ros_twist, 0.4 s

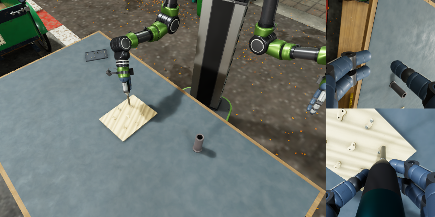R 547 -275 134, 3 5 -100, -87 -49 -5, 19, tips 0 -19 144, 12 19 146, -12 16 146. L 400 542 257, 54 -8 -84, 82 -15 55, 26, tips 0 22 146, 12 -21 147, -12 -21 147. Base. Camera 1194 251 992, -56 -28 -78, -44 90 0

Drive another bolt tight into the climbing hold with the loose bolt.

right_twist: {linear: {x: -0.001, y: 0.000, z: -0.011}, angular: {x: 0.00, y: 0.00, z: 0.00}}
right_gripper: {position: 0.004}
right_thumb: {thumb_x: 0.000, thumb_y: 0.000, thumb_z: 0.000}
right_index: {index_x: 0.000, index_y: 0.000, index_z: 0.000}
right_middle: {middle_x: 0.000, middle_y: 0.004, middle_z: 0.004}
left_twist: {linear: {x: 0.000, y: 0.000, z: 0.000}, angular: {x: 0.00, y: 0.00, z: 0.00}}
left_gripper: {position: 0.026}
left_thumb: {thumb_x: 0.000, thumb_y: 0.000, thumb_z: 0.000}
left_index: {index_x: 0.000, index_y: 0.000, index_z: 0.000}
left_middle: {middle_x: 0.000, middle_y: 0.000, middle_z: 0.000}
cmd_vel: {linear: {x: 0.000, y: 0.000}, angular: {z: 0.000}}
